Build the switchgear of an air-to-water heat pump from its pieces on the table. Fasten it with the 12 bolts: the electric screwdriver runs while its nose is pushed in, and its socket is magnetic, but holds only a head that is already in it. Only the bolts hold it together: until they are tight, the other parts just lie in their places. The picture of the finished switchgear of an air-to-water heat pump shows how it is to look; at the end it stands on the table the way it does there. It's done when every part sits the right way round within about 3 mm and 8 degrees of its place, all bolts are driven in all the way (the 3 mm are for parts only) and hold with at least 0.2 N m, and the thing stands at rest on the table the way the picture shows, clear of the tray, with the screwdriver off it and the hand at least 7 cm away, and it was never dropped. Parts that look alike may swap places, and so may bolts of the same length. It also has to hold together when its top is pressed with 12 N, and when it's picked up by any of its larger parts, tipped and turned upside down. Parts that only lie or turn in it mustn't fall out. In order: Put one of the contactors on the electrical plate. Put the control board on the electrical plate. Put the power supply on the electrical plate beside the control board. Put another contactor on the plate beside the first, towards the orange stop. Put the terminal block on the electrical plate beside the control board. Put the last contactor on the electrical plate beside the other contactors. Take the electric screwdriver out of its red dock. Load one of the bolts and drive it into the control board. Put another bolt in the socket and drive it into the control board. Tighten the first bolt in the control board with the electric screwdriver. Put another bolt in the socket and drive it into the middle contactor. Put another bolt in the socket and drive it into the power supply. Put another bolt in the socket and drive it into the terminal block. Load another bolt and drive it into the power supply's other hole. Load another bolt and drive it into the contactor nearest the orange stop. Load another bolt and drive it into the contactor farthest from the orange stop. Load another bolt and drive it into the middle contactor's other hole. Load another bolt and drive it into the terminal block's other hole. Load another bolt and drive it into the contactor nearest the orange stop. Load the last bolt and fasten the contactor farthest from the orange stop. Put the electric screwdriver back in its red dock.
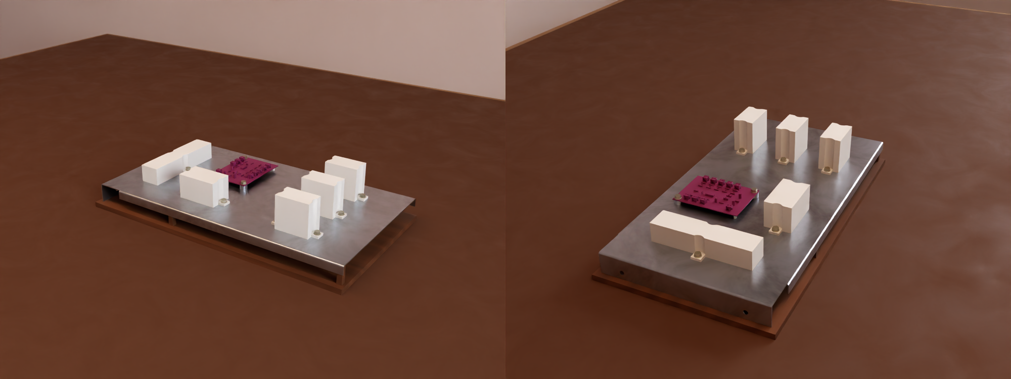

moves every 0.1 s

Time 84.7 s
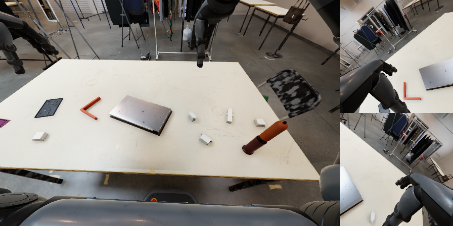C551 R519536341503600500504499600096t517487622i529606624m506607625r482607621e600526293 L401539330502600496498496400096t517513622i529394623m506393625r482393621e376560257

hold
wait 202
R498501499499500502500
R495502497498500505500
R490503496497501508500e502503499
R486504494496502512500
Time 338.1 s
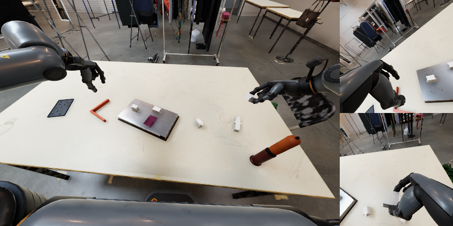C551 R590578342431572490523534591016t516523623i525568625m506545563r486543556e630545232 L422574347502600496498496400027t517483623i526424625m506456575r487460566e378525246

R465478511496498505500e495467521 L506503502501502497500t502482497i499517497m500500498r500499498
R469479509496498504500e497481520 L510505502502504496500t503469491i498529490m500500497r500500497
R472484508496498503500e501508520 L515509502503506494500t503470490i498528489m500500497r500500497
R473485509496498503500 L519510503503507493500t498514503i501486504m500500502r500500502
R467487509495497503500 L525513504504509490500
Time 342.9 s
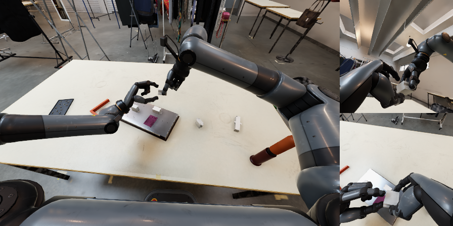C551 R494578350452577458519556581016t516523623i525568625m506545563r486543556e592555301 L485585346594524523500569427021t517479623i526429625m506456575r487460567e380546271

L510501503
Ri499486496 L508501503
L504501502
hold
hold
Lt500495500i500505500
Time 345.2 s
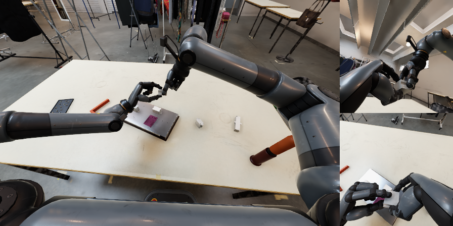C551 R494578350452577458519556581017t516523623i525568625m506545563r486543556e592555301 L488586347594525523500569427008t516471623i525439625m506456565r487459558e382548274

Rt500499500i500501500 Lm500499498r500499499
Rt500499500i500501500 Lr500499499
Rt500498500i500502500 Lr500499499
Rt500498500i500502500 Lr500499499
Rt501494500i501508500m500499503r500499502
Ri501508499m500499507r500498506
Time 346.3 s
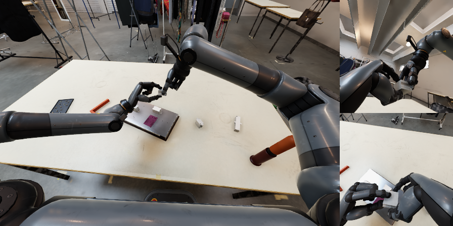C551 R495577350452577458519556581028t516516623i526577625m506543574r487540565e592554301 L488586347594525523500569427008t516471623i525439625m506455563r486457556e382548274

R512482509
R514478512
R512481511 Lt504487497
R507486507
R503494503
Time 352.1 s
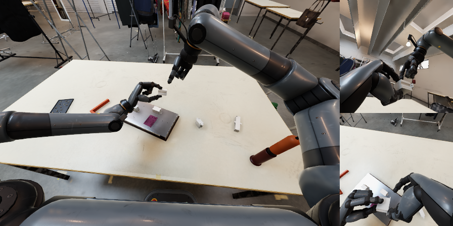C551 R501567356452577458519556581027t516516623i526577625m506543574r487540567e593550301 L488586347594525523500569427008t517471623i525439625m506455563r486457556e382548274

R509500498502496502500 L506497500498503505500
R518500498504494505500 L511493499496507510500
R528500498506490508500 L515489499494510515500
R538501497509486511500 L516487499492512520500
R546502497511483513500 L517486499491514524500
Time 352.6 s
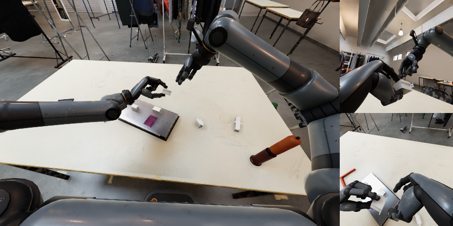C551 R513567354450576458500548588027t516516623i526576625m506543574r487540567e604555293 L493582346588546507475559423008t517471623i525439625m506455563r486457556e382541274

R546501496512484512500 L513487500492512524500
R540501495511487508500 L507492500493507522500e511468507
R536501494511488506500e522504470 L503494499494505520500
R539501494515488505500 L496496499495503523500
R545501494519488504500 L490501498495500527500
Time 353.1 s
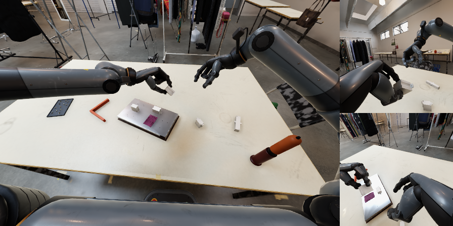C551 R536567350448577463470524592027t516516623i526576625m506543574r487540567e619559274 L494578345561578487444531423008t517471623i525439625m506455563r486457556e387526276

R549502492522488501500 L483506499497496529500
R550502491524488499500 L476511500499492529500
R549502491525488496500 L467516501501489528500
R548502491525489493500 L460519502504487525500
R546501491525489490500 L457522502506486522500
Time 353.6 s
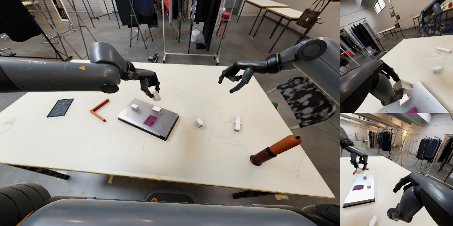C551 R563569345457590491450484585027t516516623i526576625m506543574r487540567e628559252 L477584345517598492450502413008t517471623i525439625m506455563r486457556e388520274

R544501490524489488500 L456524502507486520500
R540502492522490488500 L456525502507486518500
R536503494519492489500 L455526502508486516500
R528503496514494491500 L456528502509486515500e494509495
R519502497509496494500 L457529502509487515500
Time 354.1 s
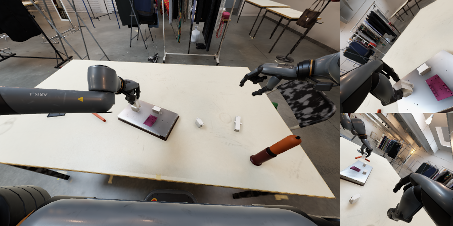C551 R584572341474594522433466566027t516516623i526576625m506543574r487540567e628566239 L453597347485599507475503403008t517471623i525439625m506455563r486457556e384525270

R510501499505498496500 L467531501506490512500
L478534499504493507500
L489532500502497504500
L496526500
L500520500
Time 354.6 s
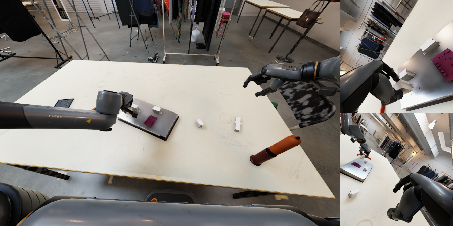C551 R586572341477594526431465563027t516516623i526576625m506543574r487540567e628568238 L442613347471595511485507401008t517471623i525439625m506455563r486457556e384532274

L501515500
L501509500
hold
hold
hold
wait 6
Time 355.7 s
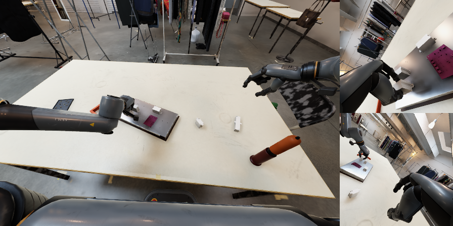C551 R586572341476594525431466563027t516516623i526576625m506543574r487540567e628568238 L442618347472595511485507401008t517471623i525439625m506455563r486457556e384534275

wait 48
L500502499501500499500
L500505498502501499500
L500506498
L500504500
hold
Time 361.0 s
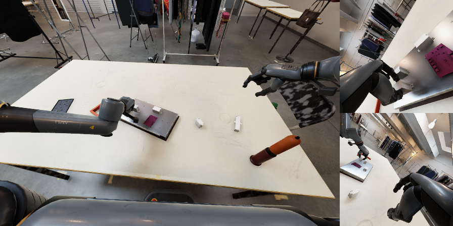C551 R586572341476594525431465563027t516516623i526576625m506543574r487540567e628568238 L442619347472595513484509402008t516471623i525439625m506455563r486457556e384535276

L500502502
L500502501
L499502500t504487497
L500502500
L501502500
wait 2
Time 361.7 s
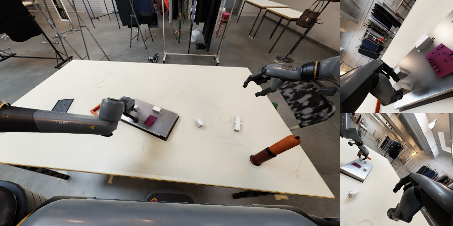C551 R586572341476594525431465563027t516516623i526576625m506543574r487540567e628568238 L442619347472595513484509402008t517471623i525439625m506455563r486457556e384535276

L500502501
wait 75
Li499511497
Lt502494499i499505499
Lt500501500i500500499
Li500499500
Lt500501500i500498500
L500501500t500501500i500498500
Lt500503500i500497500
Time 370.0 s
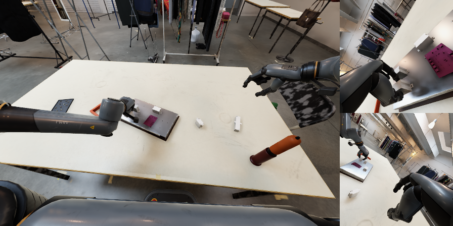C551 R586572341476594525431466563027t516516623i526576625m506543574r487540567e628568238 L442620347473595513484509402012t516474623i525437625m506455563r486457556e384535275

Lt500504500i500497500
Lt500502500i500497500m500500501r500500501
Lt500499500i500497500m500501505r500501505
Lt501499500m500500506
L500496500m500500506r500501505
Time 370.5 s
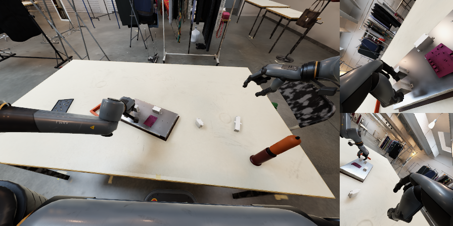C551 R586572341476594525431466563027t516516623i526576625m506543574r487540567e628568238 L442620347473595513484509402016t516476623i525432625m506456568r487458560e384535275

L501491499i500499500m500500504r500501504
L502484498e500491495
L503478497m500501502r500501503
L503477498m500500503
L502483498r500500502
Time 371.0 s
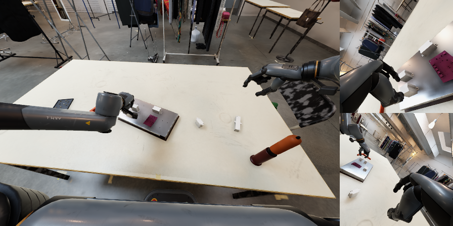C551 R586572341476594525431466563027t516516623i526576625m506543574r487540567e628568238 L444610346473595513484509402016t517476623i525432625m506456573r487460565e384531272

L501490498
Lm500500501
hold
hold
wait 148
Rt500501500
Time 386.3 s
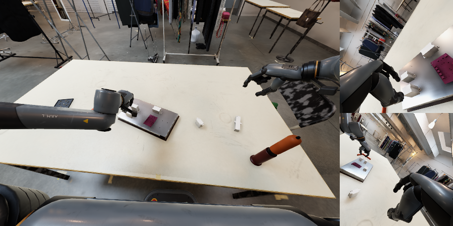C551 R586572341476594525431466563027t516516623i526576625m506543574r487540567e628568238 L444608345473595513484509402016t517476623i525432625m506456575r487459566e383530271

R501504500t501505500i500496500 L498497503501498499500
R503510500498500498500 L496492507501495498500
R506520501496499496500t500501500i500499500 L493484511501488496500
R509529501495499494500t500511498i499490498m500500499r500500499e501494501 L489475515502482493500
R513538501493500492500t501520495i498481495m500500497r500500497 L484468515501477491500
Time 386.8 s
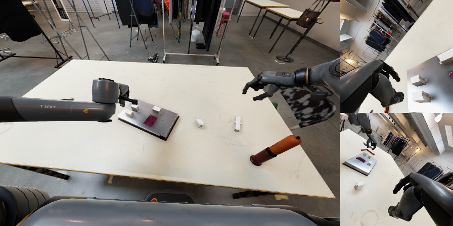C551 R590582341483597519428474565014t517525623i525568624m506543574r487540566e628567238 L441600350478597510506512401016t517476623i525432625m506456575r487459566e384528271

R516544501491500491500t502523494i498478494 L478464513500474489500
R514547501491500491500t500491502i501509502m500500502r500500501 L473462507499473488500
R512548500492500491500 L471461499498473488500
R509545499494500492500 L472464493497475489500
R506540499496500495500r500500501 L475470489497480490500
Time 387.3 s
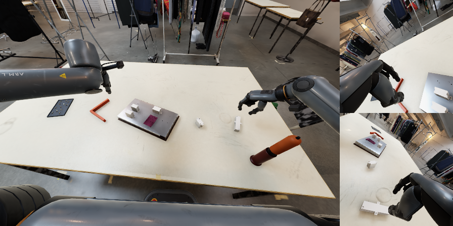C551 R596607341498600505426495567019t517522623i526572624m506543575r487540566e628567241 L429581350498600501553502415016t517476623i525432625m506456575r487459566e382523264

R503530500 L481478489497486493500
R502520500e499504499 L487484492498490496500
R501510499 L493491496498495498500
R500504499 L497497498
hold
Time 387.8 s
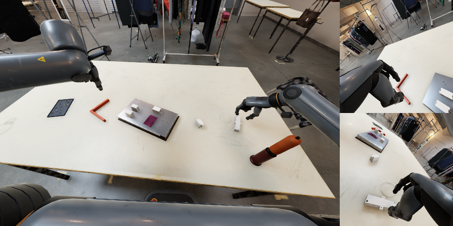C551 R597615341499600504426496567021t517520624i526572624m506543575r487540567e627570241 L425575347504600498562496422016t517476623i525432625m506456575r487459566e381522259

hold
L500500500
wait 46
R500502500
R499507500500499500500
R498513500
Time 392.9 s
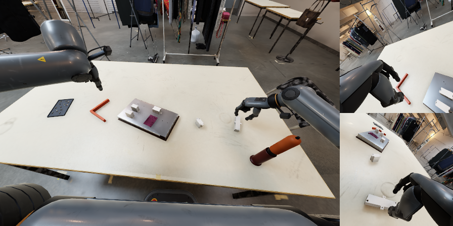C551 R597617341499600504425496566021t517520624i526572624m506543575r487540567e627570241 L425575347504600498562496422016t517476623i525432625m506456575r487459566e381522259

R499519500500498500500
R499521499500498500500
R500519500
R500515500
R500510500
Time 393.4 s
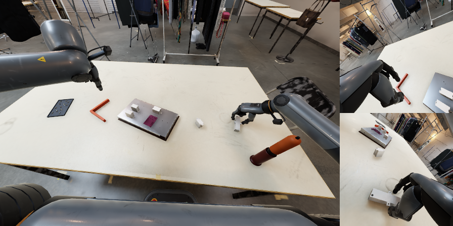C551 R597626341498600504424496565021t517520624i526572624m506543575r487540567e626575242 L425575347504600498562496422016t517476623i525432625m506456575r487459566e381522259

R500507500
hold
hold
Rt500503500i500499500
Rt500506500i500497500
hold
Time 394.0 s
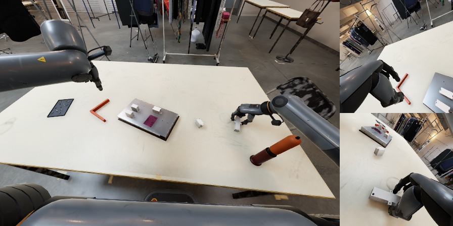C551 R597628341498600504424496565017t517523624i526571624m506543575r487540567e625576242 L425575347504600498562496422016t517476623i525432625m506456575r487459566e381522259

Rt500505500i500497500
Rt500504500i500497500
Rt500504500i500497501
Rt500504500i500497501
Rt500504500i500495500
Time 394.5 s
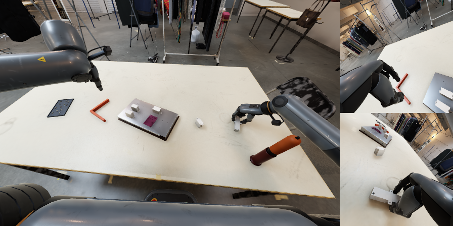C551 R597628341498600504424496565009t517529624i525566625m506543575r487540567e625576242 L425575347504600498562496422016t517476623i525432625m506456575r487459566e381522259

Rt500505500i499493500
Rt501502499i500496499
Rt501507497i499492497m500500498r500500498
Rt502512496i499488495m500500497r500500497
Rt502514496i499487496m500500497r500500497
